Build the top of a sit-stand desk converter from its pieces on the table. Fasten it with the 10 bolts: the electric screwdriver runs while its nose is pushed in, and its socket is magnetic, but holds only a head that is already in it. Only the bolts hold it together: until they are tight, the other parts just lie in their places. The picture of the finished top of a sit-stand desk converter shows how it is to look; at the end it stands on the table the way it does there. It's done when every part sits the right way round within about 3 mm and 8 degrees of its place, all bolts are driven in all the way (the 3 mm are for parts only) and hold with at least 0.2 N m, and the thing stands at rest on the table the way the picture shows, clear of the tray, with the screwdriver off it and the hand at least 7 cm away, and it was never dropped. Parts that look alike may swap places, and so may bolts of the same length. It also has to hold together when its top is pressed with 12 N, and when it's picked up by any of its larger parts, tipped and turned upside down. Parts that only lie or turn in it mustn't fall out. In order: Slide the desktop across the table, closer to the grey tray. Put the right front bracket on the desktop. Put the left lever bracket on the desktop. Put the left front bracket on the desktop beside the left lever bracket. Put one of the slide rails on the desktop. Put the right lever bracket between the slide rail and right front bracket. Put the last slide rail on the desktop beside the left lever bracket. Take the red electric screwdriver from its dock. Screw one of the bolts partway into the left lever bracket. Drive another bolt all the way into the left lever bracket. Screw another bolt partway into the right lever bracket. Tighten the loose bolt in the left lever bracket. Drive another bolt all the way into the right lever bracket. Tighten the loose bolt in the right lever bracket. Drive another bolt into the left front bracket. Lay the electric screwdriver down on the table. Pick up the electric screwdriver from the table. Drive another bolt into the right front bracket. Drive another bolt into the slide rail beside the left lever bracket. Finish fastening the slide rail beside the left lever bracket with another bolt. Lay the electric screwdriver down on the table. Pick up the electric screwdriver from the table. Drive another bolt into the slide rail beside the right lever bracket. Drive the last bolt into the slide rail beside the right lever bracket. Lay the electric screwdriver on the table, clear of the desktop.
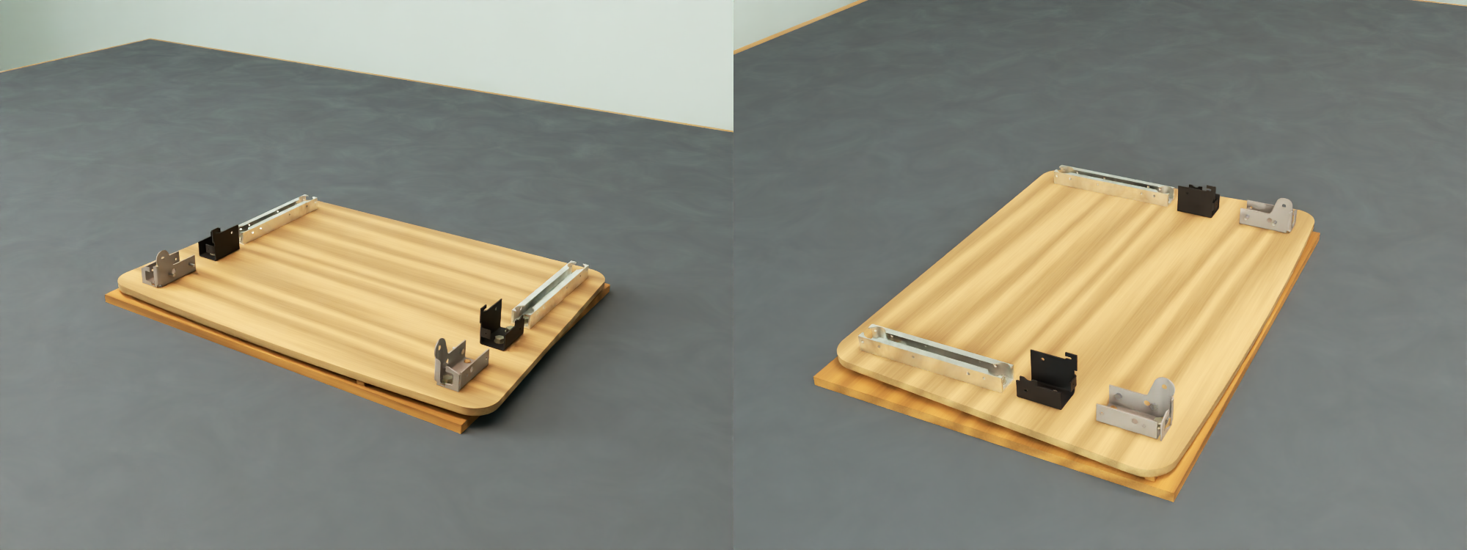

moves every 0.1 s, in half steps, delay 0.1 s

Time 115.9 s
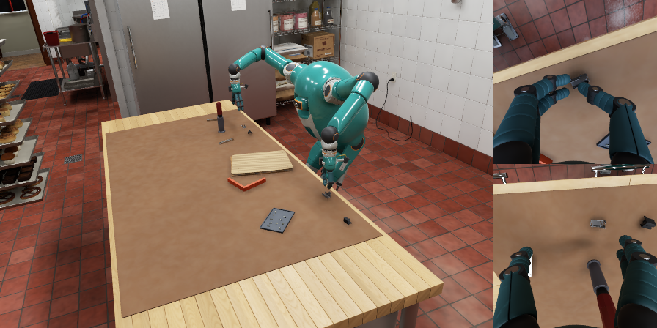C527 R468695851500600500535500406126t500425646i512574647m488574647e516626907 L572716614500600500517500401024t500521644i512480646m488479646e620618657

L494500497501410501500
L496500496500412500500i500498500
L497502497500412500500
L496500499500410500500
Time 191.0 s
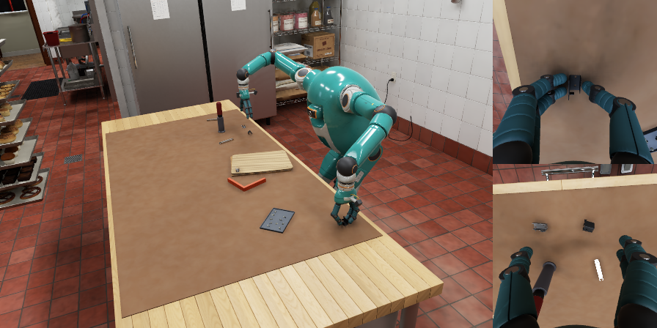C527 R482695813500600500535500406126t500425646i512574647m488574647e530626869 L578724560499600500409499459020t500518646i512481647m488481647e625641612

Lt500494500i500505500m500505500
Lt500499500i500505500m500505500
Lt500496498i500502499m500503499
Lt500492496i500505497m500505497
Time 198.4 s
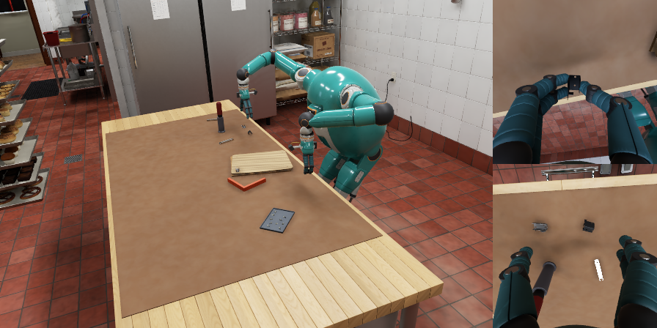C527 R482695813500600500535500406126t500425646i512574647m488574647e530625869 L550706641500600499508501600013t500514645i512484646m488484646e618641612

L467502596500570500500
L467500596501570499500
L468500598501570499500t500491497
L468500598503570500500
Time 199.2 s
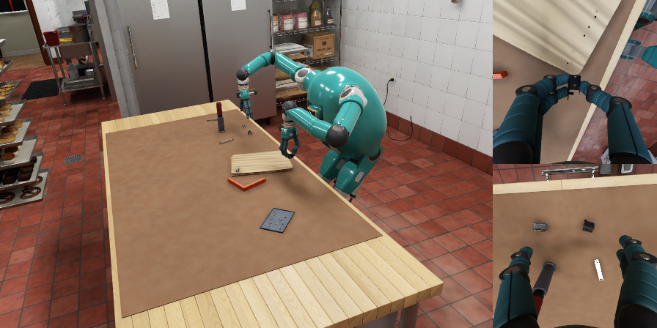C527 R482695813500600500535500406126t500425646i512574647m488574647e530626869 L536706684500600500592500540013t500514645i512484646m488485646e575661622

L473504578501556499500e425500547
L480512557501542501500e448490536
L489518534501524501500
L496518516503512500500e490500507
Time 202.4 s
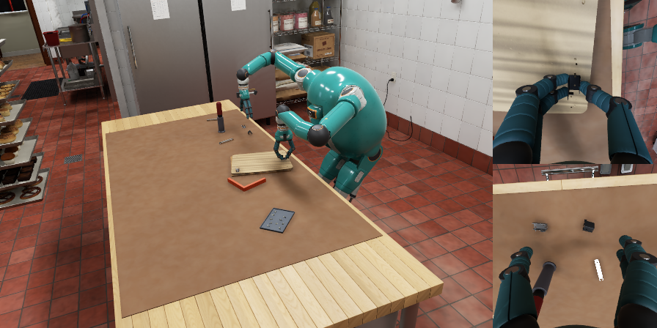C527 R482695813500600500535500406126t500425646i512574647m488574647e530626869 L531718697500600500600500508013t500514645i512484646m488485646e564664630

hold
hold
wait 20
L500502500
L500504500
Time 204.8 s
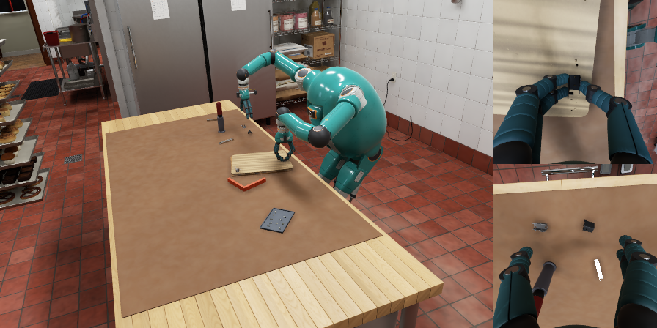C527 R482695813500600500535500406126t500425646i512574647m488574647e530626869 L531719697500600500600500508013t500514645i512484646m488485646e564665630

L501504501
L501504501
L500504500
Lm500509496
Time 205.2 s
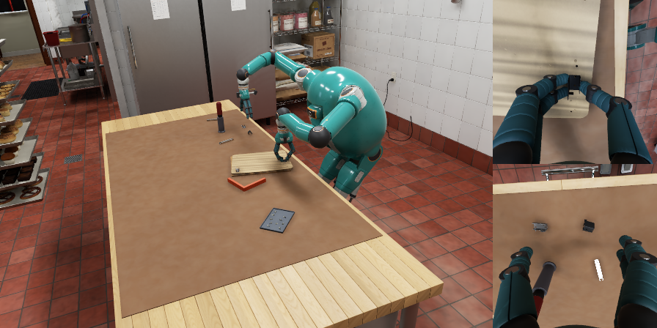C527 R482695813500600500535500406126t500425646i512574647m488574647e530626869 L531720697500600500600500508013t500514645i512484646m488485646e564666630

L500502500
L500502500
L500502500
L500500500
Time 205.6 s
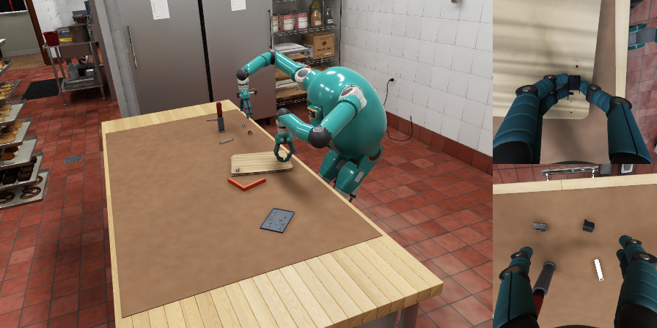C527 R482695813500600500535500406126t500425646i512574647m488574647e530626869 L531720697500600500600500508013t500514645i512484646m488485646e564666630

hold
hold
hold
hold
hold
hold
Lm500508497
Li500508497
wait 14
Lt500492497i500506498m500507498
Lt500497499i500502499m500503499
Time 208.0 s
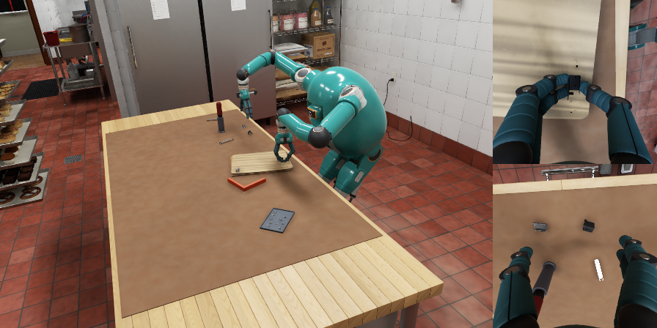C527 R482695813500600500535500406126t500425646i512574647m488574647e530626869 L531720697500600500600500508013t500514645i512484646m488485646e564666630

Lt500501500i500499500m500499500
Lt500502500i500498500m500498500
Lt500503500i500497500m500497500
Lt500504500i500496500m500496500
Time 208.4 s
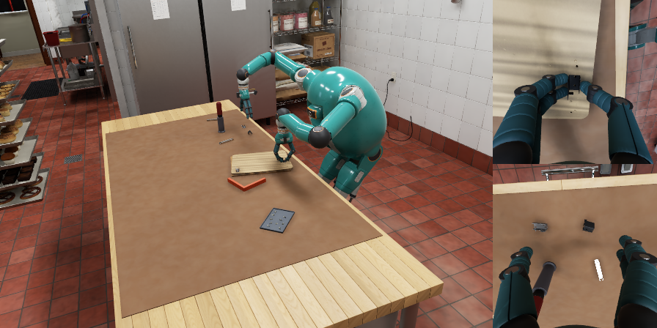C527 R482695813500600500535500406126t500425646i512574647m488574647e530626869 L531720697500600500600500508018t500516645i512482646m488482646e564666630

Lt500508500i500495500m500495500
Li500497500
Lt500506500
Lt500502500
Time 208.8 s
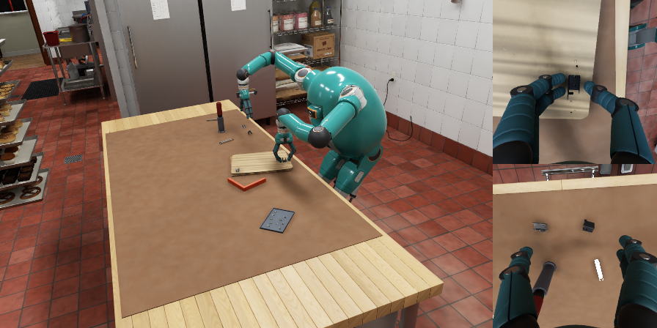C527 R482695813500600500535500406126t500425646i512574647m488574647e530626869 L531720697500600500600500508029t500524645i512478646m488478646e564666630

hold
Lt500499500
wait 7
L500488500
L500474500
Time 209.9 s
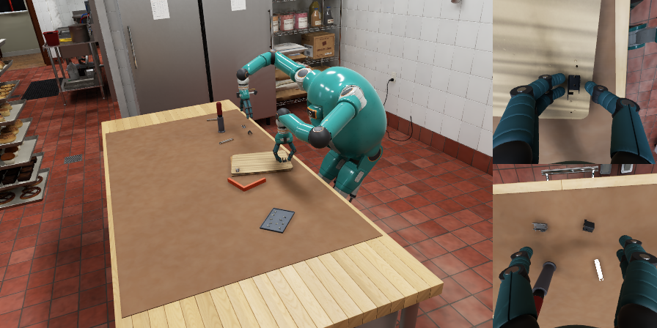C527 R482695813500600500535500406126t500425646i512574647m488574647e530626869 L531720697500600500600500508029t500524645i512478646m488477646e564665630

L500464500
L501458499
L500462500
L500472500
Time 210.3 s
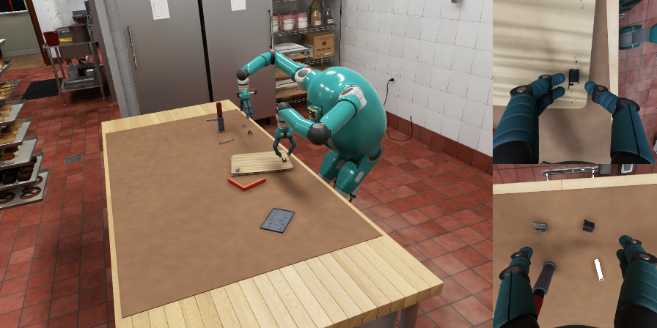C527 R482695813500600500535500406126t500425646i512574647m488574647e530626869 L531711697500600500600500508029t500524645i512478646m488477646e563661630

L500484500
hold
L500500500
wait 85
Rt500504500i500496500m500496500
R499504507t500512500i500488500m500488500
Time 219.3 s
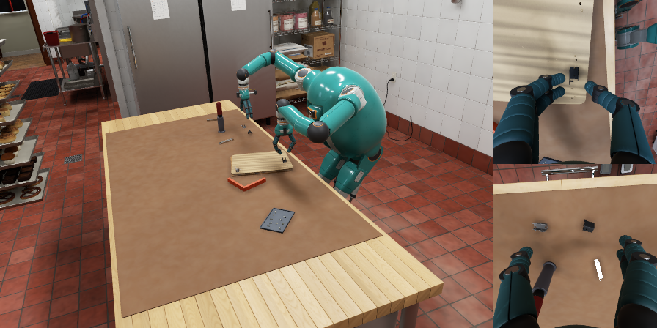C527 R482695813500600500535500406126t500425646i512574647m488574647e530626869 L531709697500600500600500508029t500524645i512478646m488477646e563660630

R496508516
R494510520t500510499i500490499m500490499
R496510521t500507500i500489500m500489500
R496512524t500506500i500489500m500489500
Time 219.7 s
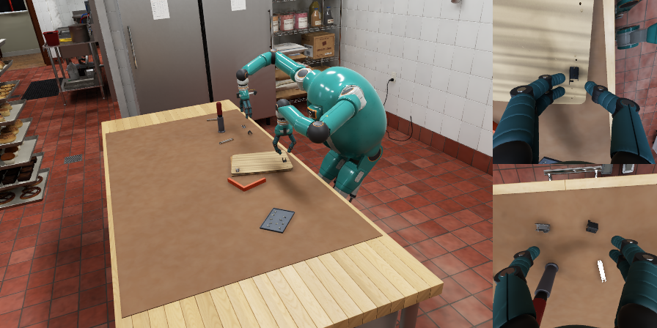C527 R481697816500600500535500406103t500439646i512559647m488559647e532625870 L531709697500600500600500508029t500524645i512478646m488477646e563660630

R494516528t500506500i500488500m500488500
R492518531t500506500i500489500m500489500
R492518534t500507500i500488500m500488500
R492518534t500508500i500488500m500488500
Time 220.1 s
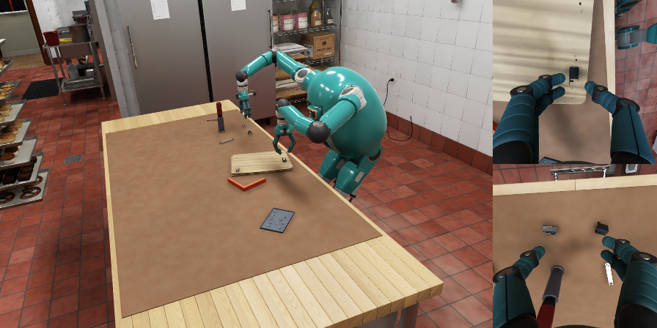C527 R479701823500600500535500406082t500446646i512545647m488545647e534625871 L531709697500600500600500508029t500524645i512478646m488477646e563660630

R493516533t500509500i500489500m500489500
R493516530t500509500i500495500m500495500
R493514527t500509500i500497500m500497500
R493514527t500509500
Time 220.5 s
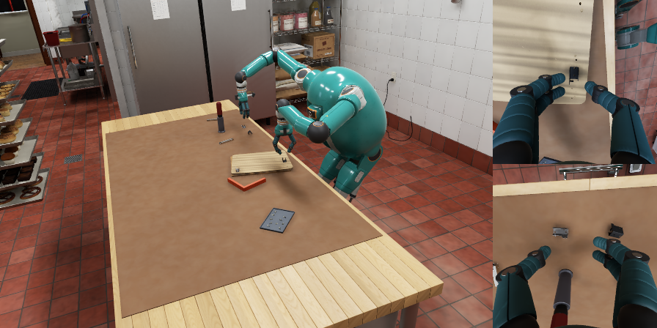C527 R478704830500600500535500406061t500457646i512535647m488535647e536624872 L531709697500600500600500508029t500524645i512478646m488477646e563660630

R494512525t500503499i500495499m500495499
R496510518t500511498i500489498m500489498
R496508513t500519495i500484496m500484496
R496506513t500502501i500503501m500503501
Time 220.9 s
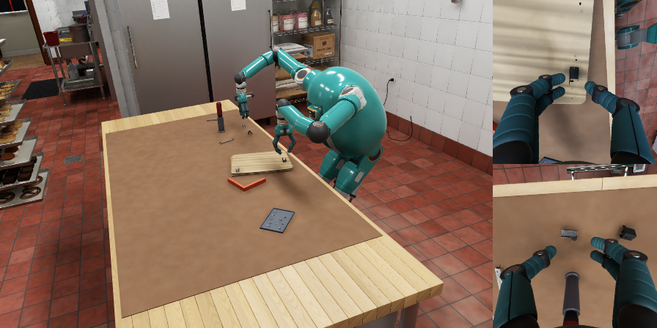C527 R477707834500600500535500406043t500467645i512527645m488527645e537624872 L531709697500600500600500508029t500524645i512478646m488477646e563660630

R497506514t500495502
Ri500510502m500510502
R500502503
hold
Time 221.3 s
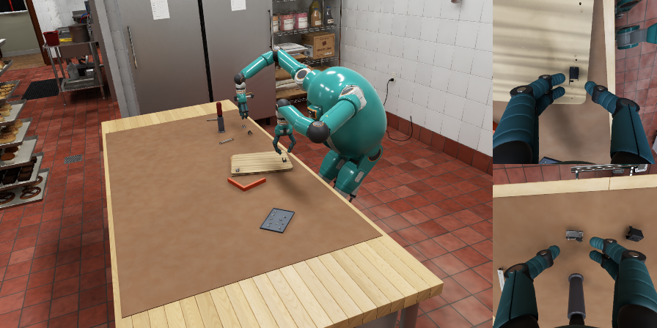C527 R476708837500600500535500406048t500467646i512532647m488532647e537624872 L531709697500600500600500508029t500524645i512478646m488477646e563660630

Rt500499500
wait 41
R500500500500498500500t500504500i500497500m500497500
R500502500500484500500t500505500i500495500m500495500
R500506500500466500500t500505500i500495500m500495500
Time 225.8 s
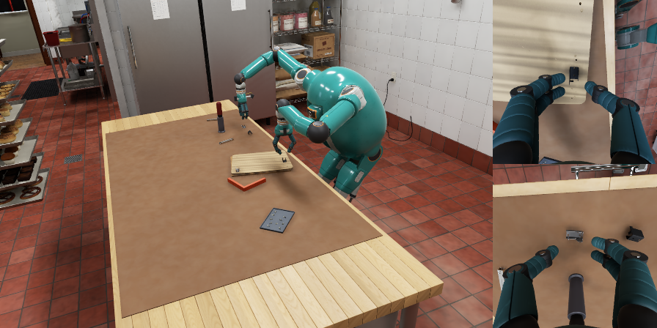C527 R476708837500600500537500407047t500468646i512532647m488532647e537624872 L531709697500600500600500508029t500524645i512478646m488477646e563660630

R500512503500446500500t500506500i500495500m500495500
R500514503500430500500t500502500i500498500m500498500
R500514503500422500500t500507498i500495499m500495499
R500516503500418500500t500514495i500489497m500489497
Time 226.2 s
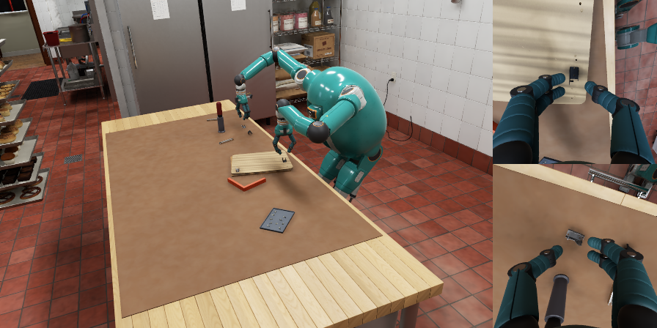C527 R476710837500600500573500432036t500473646i512527647m488527647e536624872 L531709697500600500600500508029t500524645i512478646m488477646e563660630

R500516503500416500500t500518494i500486496m500486496
R500516500500414500500t500496502i500501501m500501501
R500518500500418500500
R500520500500426500500
